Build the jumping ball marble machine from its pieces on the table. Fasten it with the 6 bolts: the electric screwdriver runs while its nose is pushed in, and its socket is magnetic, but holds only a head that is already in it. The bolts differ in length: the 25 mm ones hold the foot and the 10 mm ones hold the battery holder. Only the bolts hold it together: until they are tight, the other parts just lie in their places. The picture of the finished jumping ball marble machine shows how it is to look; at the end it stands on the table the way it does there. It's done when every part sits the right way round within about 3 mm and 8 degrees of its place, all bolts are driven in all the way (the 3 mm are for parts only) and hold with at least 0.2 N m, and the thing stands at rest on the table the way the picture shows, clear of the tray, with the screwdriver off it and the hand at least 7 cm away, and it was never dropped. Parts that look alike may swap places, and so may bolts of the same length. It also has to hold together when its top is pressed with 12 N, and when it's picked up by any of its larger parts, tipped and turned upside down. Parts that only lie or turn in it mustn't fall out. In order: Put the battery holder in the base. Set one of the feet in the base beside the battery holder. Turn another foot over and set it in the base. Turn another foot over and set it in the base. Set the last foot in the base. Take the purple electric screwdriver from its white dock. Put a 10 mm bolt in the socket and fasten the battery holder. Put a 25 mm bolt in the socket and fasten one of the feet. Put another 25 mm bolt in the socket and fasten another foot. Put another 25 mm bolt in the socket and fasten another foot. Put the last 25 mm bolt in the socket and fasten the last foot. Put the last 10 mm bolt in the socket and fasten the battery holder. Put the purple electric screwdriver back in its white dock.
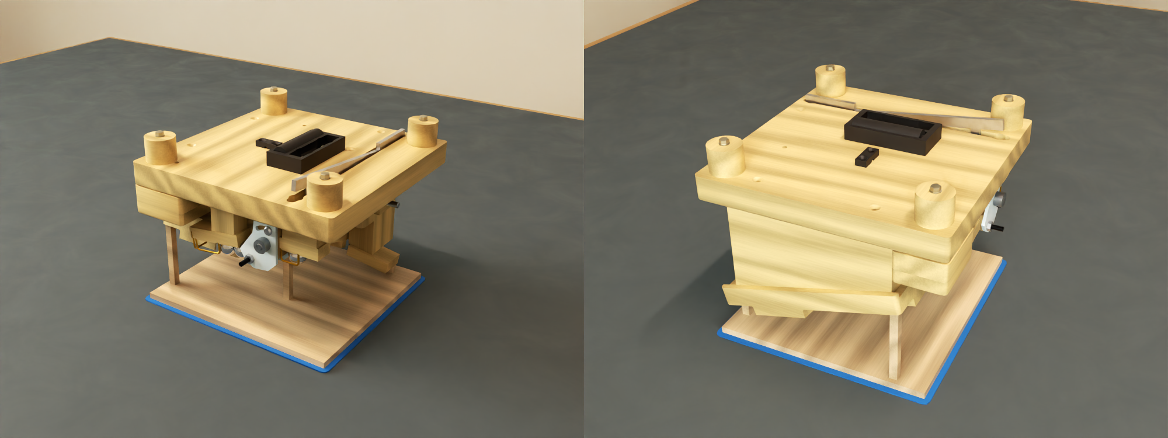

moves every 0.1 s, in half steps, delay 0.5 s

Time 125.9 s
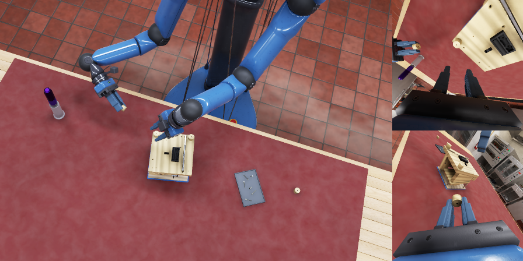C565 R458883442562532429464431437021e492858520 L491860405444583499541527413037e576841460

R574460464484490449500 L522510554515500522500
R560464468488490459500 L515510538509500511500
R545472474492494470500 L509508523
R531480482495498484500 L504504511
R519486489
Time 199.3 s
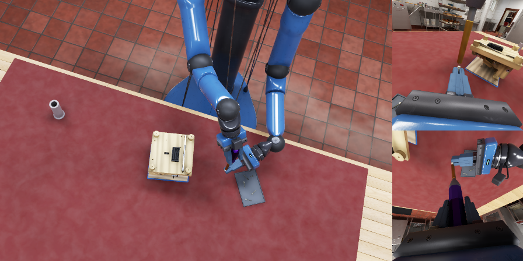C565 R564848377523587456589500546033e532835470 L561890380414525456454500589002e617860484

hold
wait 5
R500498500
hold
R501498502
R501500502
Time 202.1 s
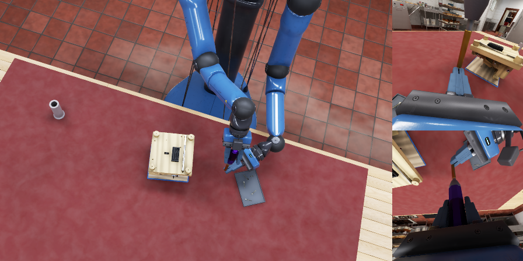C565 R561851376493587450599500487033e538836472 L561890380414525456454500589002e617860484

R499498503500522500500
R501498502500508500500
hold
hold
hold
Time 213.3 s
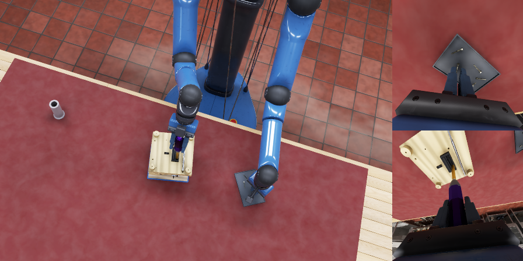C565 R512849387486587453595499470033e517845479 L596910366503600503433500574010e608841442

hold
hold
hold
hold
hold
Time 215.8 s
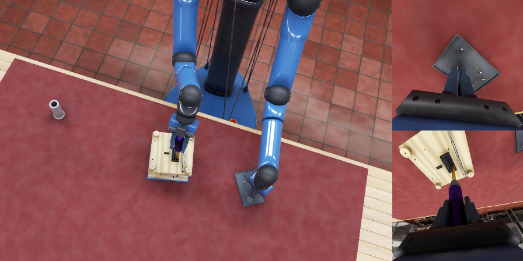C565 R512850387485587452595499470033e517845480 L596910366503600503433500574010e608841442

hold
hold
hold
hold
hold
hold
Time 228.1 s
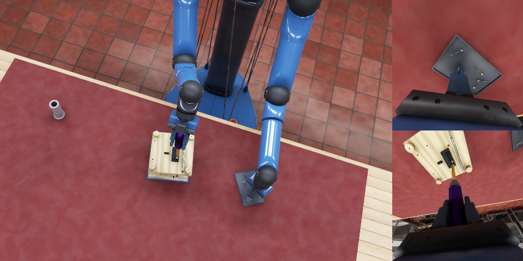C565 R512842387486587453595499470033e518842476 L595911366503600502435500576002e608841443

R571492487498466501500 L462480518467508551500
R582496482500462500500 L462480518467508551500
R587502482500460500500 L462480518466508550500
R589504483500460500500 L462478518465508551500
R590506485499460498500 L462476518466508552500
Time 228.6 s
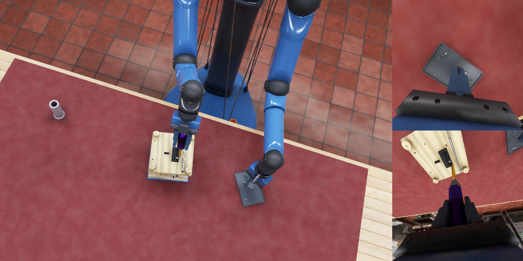C565 R516840386490587452598499478033e518841475 L587905371475596484438497579002e613852460

R587506487499462498500 L464476518467506551500
R580510486500464500500 L463476517468506549500
R571514487500468500500 L465476516469506546500
R557516490500478500500 L469478511476504535500
R544516493499488498500 L471482505485502522500
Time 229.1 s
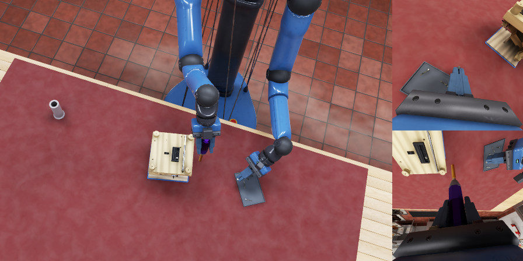C565 R538840381507587451599500514033e525839472 L576900376434564462447496585002e618859478

R528512496499494498500 L474484503493502511500
R513508499500498500500 L479488500
R505502501 L486494499498500501500
R501500502 L493496500
L497498499
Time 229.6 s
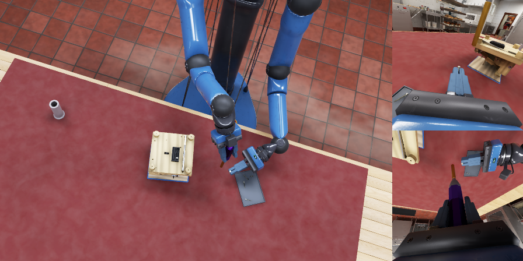C565 R559844377522587456590500544033e530835469 L566893380413519454454499589002e618860484

hold
hold
hold
hold
hold
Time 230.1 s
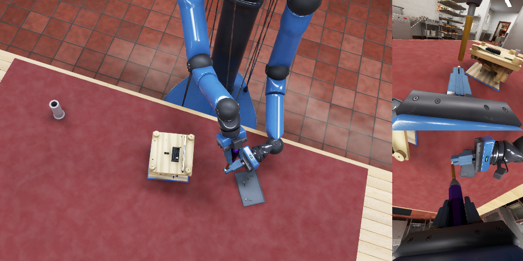C565 R564847377523587456589499546033e532835470 L561890380412512454454500589002e617860483

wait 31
R500500500
R498504501
R498508501
R498512501
R498510501
R498506501
hold
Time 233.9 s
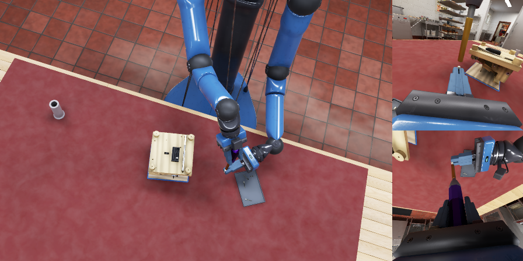C565 R564847377523587456589499546033e532835470 L561890380412512454454500589002e617860483

hold
R501498502
hold
hold
hold
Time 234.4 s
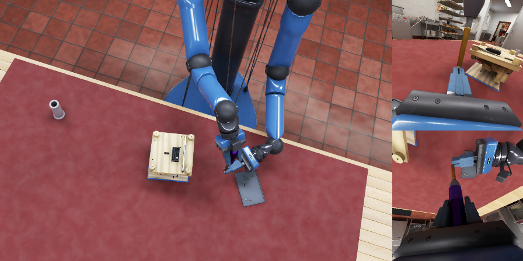C565 R563850376523587456589499546033e531836471 L561890380412512454454500589002e617860483

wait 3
R501498502
hold
R504498502
R504500502
R499500503
hold
R498500501
R499500498
R497500499500514500500
R496498500500530500500
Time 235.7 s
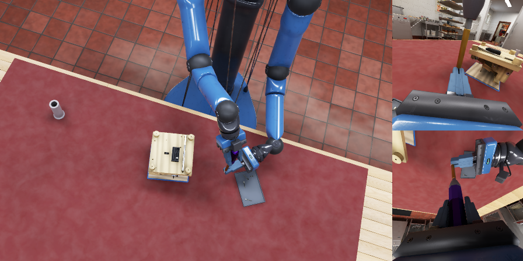C565 R564851377523587456589499546033e532836471 L561891380412512454454500589002e617860483

R497498502500536500500 L501496502
R498498501500538500500
R497500499500538500500
R496500500500538500500
R494498501500538500500
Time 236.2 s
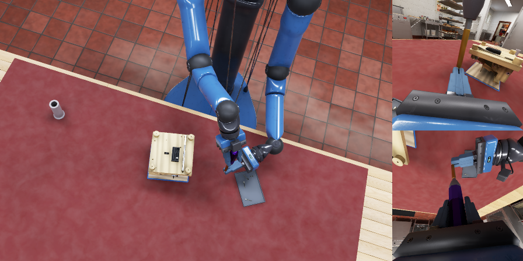C565 R563851376520587455592499539033e532836471 L561891380412513455454500589002e617860483

R494498501500538500500
R497498502500538500500
R497498502500538500500
R497498502500536500500
R497498502500536500500
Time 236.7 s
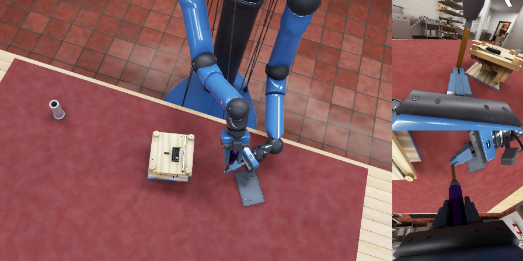C565 R562851376502587450600499503033e536836472 L561891380412513454454500589002e617860483

R495498503500538500500
R495498503500538500500
R498498504500524500500
R499498503500508500500
hold
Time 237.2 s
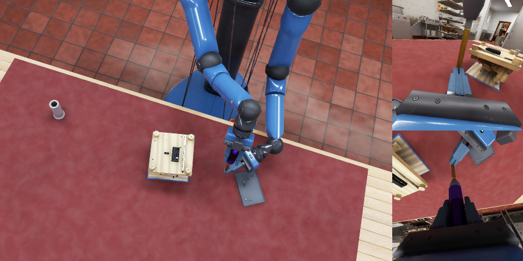C565 R561851376484587453594499467033e541833471 L561890380412513454454500589002e617860483

hold
hold
hold
hold
hold
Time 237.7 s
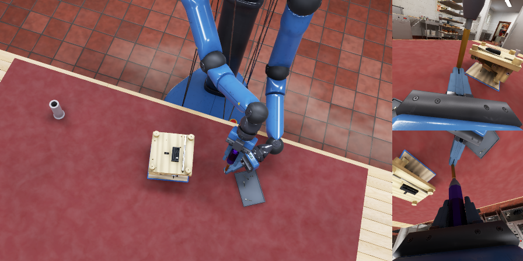C565 R560851377474587458585499447033e544830469 L561890380412512454454500589002e617860483

hold
hold
R498496501
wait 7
R500498500
R501500502
hold
R499500503
R498500501
hold
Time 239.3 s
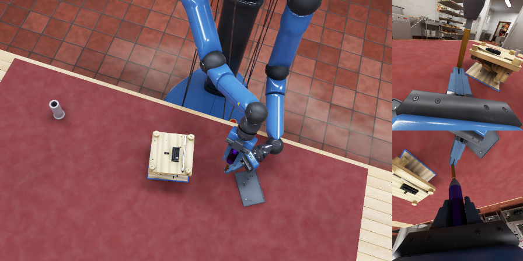C565 R560851377474587458585499447033e544830469 L561890380412512454454500589002e617860483

R502498499500498500500
R502498499500486500500
R503498501500470500500
R503500501500462500500
R504498500500462500500
R504498500500462500500
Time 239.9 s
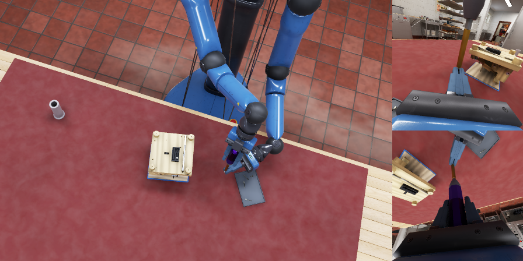C565 R560851377474587458585499447033e544830469 L561891380412513454454500589002e617860483

R507498500500462500500
R505500501500462500500
R505498501500462500500
R504498500500464500500
R505498501500464500500
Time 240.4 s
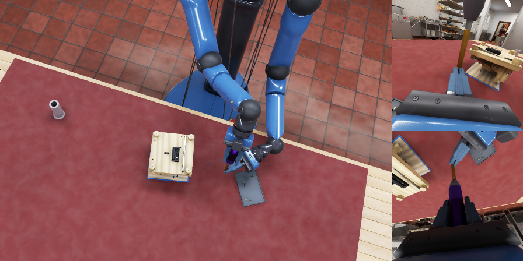C565 R560851376486587452596499471033e541834471 L561890380412512455454500589002e617860483

R504500502500462500500
R504500502500462500500
R504498502500462500500
R504498502500464500500
R504498502500478500500
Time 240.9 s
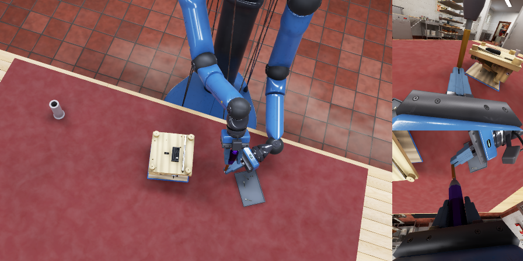C565 R562851376504587451600500508033e536836472 L561890380412512454454500589002e617860483

R501498502500492500500
hold
hold
hold
hold
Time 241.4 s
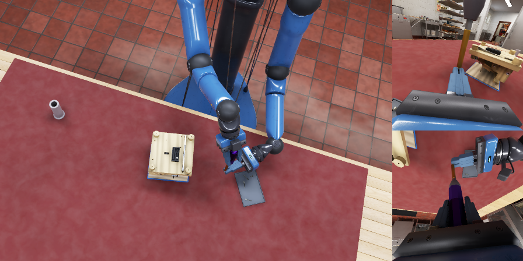C565 R563851377522587455590499543033e532837471 L561890380412513454454500589002e617860483

hold
hold
hold
hold
R501496502
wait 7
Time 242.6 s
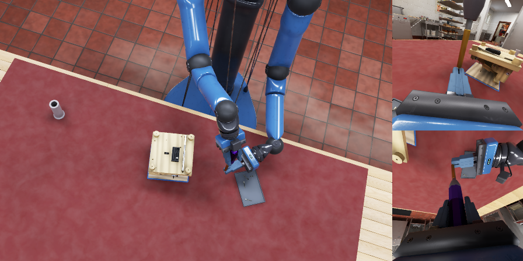C565 R563851377523587456589499546033e531836471 L561890380412512454454500589002e617860483

R501498502
hold
R499500503
hold
R500500500
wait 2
R501498502500510500500
R498498501500526500500
R496500500500534500500
R496500500501536497500
R496498500500538500500
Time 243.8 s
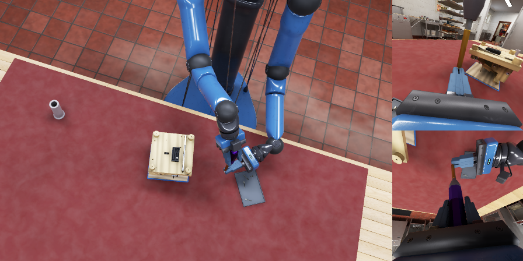C565 R563851377523587456589499546033e531836471 L561891380412513454454500589002e617860483

R496498500500538500500
R496498500502538499500
R496498500502538499500
R497498502500538500500
R497498502499538498500
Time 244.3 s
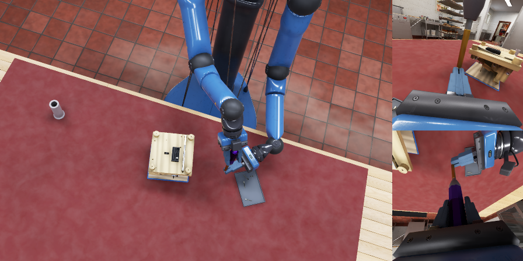C565 R563851376512587452597499524033e534837472 L561891380412513455454500589002e617860483

R497498502501538497500
R498498504502538499500
R498498504500538500500
R498498504499536498500
R498498504501528497500
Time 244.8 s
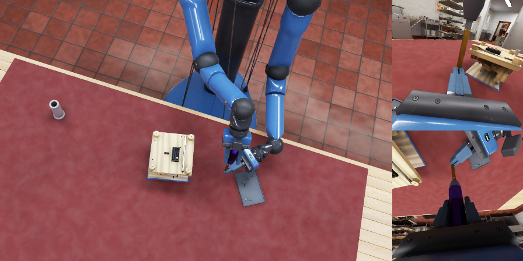C565 R561851376493587451599500487033e539835472 L561890380412513455454500589002e617860483

hold
hold
hold
hold
hold
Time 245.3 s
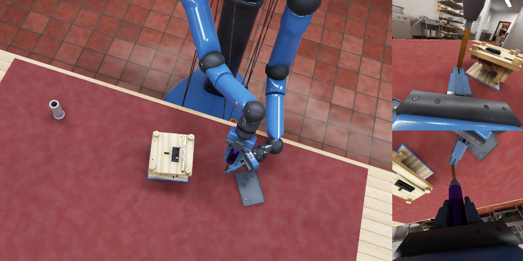C565 R560851377476586456588500452033e543831470 L561890380412512454454500589002e617860483

hold
hold
hold
hold
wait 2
R501496502
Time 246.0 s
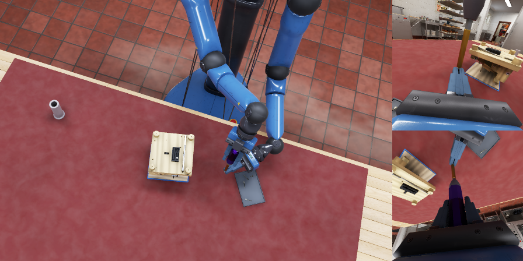C565 R560851377474587457585500447033e544830469 L561890380412512454454500589002e617860483

R501494502
hold
R499492498
hold
R500494500498498501500
R501494502498490501500
R503492501500482500500
R502492499500474500500
R502494499500468500500
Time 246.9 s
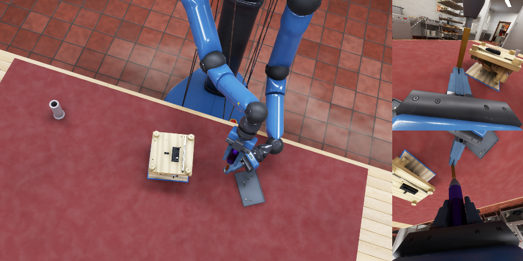C565 R560850377475587458585499447033e544830469 L561890380412512454454500589002e617860483

R504494500500466500500
R504494500500464500500
R503494501500464500500
R504494500500466500500
R505494501500466500500
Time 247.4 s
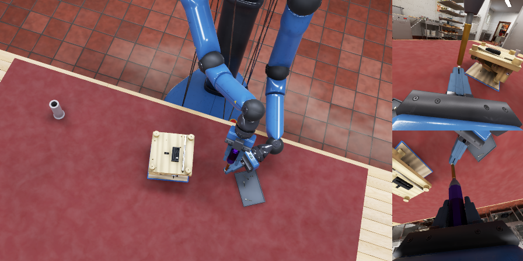C565 R560849376482587454592499462033e543831470 L561890380412512454454500589002e617860483

R505494501500464500500
R505494501500464500500
R503494501500466500500
R503494501500466500500
R504494502500466500500
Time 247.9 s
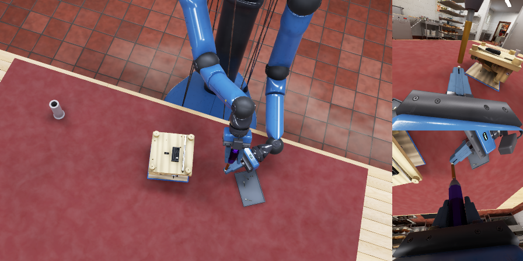C565 R562848376498587451600499495033e538834471 L561890380412512454454500589002e617860483

R504494502500468500500
R504496502500474500500
R501496502500484500500
R499496503500492500500
R501496502500496500500
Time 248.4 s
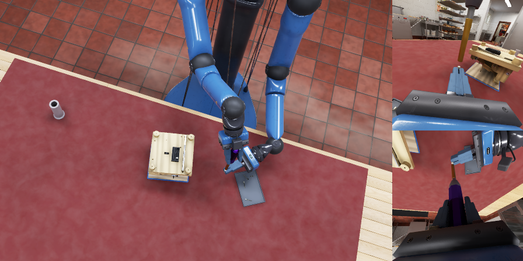C565 R563847376515587453596500529033e534835471 L561890380412512454454500589002e617860483

hold
hold
hold
hold
hold
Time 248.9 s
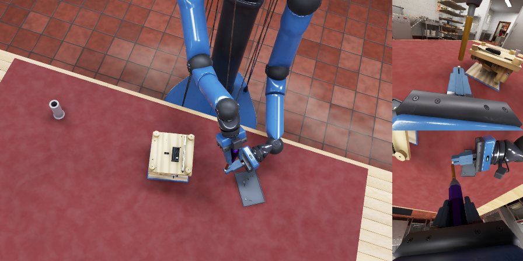C565 R563847376523587456589500546033e532835469 L561890380412512454454500589002e617860483

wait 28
R499500503
R499504503
R499508503
R499512503
R499512503
R501508502
hold
hold
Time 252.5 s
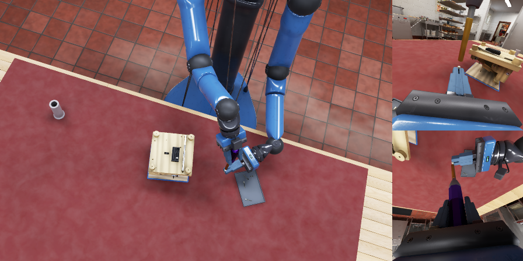C565 R563847376523587456589500546033e532835470 L561890380412512454454500589002e617860483

hold
hold
hold
hold
hold
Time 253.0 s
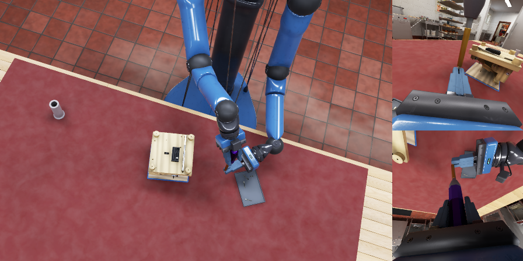C565 R563850377523587456589500546033e532836471 L561890380412512454454500589002e617860483

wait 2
R501498502
hold
R501500502
R501500502
R501500502
R499500503
R498500501
R497500499500502500500
R497498499500516500500
R498498501500532500500
R498498501500538500500
R497500502500538500500
R496498500500538500500
